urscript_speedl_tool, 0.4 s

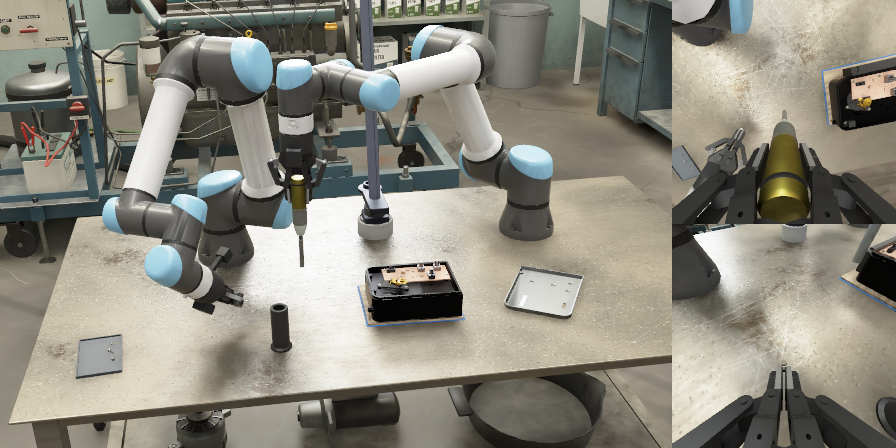R -258 982 1688, 40 67 62, 85 -2 -53, 2. L -103 749 1763, -1 100 0, 99 1 -12, 36. Camera 1045, -1 43 90, 100 3 0

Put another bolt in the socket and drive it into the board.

speedl(in_tool([0.116, 0.099, 0.126, -0.77, 0.56, 0.56]), a=5) # right
rq_move(255) # right
speedl(in_tool([-0.002, -0.011, 0.017, -0.01, 0.00, 0.03]), a=5) # left
rq_move(173) # left
